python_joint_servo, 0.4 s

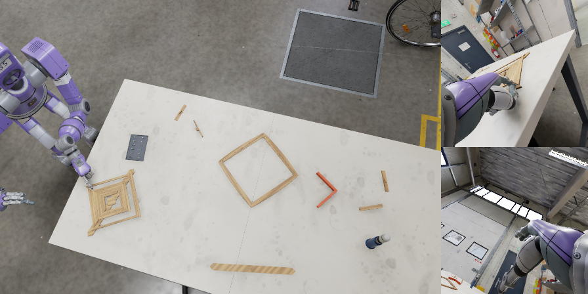R joints 29 103 -37 107 70 71 18, 487 -351 251, 80 56 -20, 16 12 98, 96, tips 15 -12 123, 21 106 124, 4 106 125, -13 107 122. L joints 48 -6 -47 105 -19 -75 32, 494 -119 -8, 23 -8 -97, -94 25 -25, 0, tips 32 -78 95, 29 -110 121, 6 -40 64, -10 -38 59. Torso joints 328. Base. Camera 1434 -139 1689, -26 30 -92, 80 59 -3
right.servo_j([0.514, 1.797, -0.654, 1.864, 1.222, 1.242, 0.307])
right.gripper.move(0.096)
right.move_thumb(0.015, -0.012, 0.123)
right.move_index(0.021, 0.106, 0.124)
right.move_middle(0.004, 0.106, 0.125)
right.move_ring(-0.013, 0.107, 0.122)
left.servo_j([0.845, -0.100, -0.821, 1.824, -0.333, -1.310, 0.560])
left.gripper.move(0.000)
left.move_thumb(0.032, -0.078, 0.095)
left.move_index(0.029, -0.110, 0.121)
left.move_middle(0.006, -0.040, 0.064)
left.move_ring(-0.010, -0.038, 0.059)
torso.move(0.328)
base.move(0.000, 0.000, 0.000)

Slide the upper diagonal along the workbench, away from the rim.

right.servo_j([0.512, 1.793, -0.652, 1.862, 1.219, 1.241, 0.307])
left.servo_j([0.958, -0.083, -0.794, 1.805, -0.085, -1.464, 0.615])
left.move_index(0.027, -0.106, 0.123)
torso.move(0.329)
